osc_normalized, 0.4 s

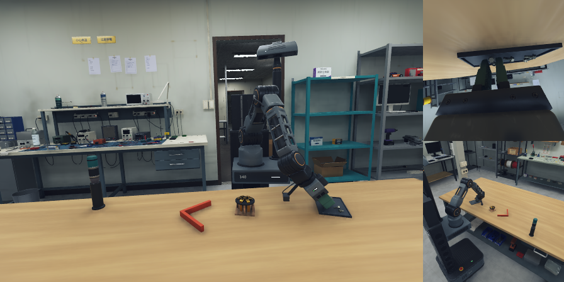R 517 242 27, 0 65 -76, -100 0 0, 13. Base. Camera 1251 -54 369, -98 -14 -15, -14 99 -4

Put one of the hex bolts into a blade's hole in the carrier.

[0.001, 0.001, 0.005, 0.000, 0.000, 0.000, 0.82, 0.000, 0.000, 0.000]
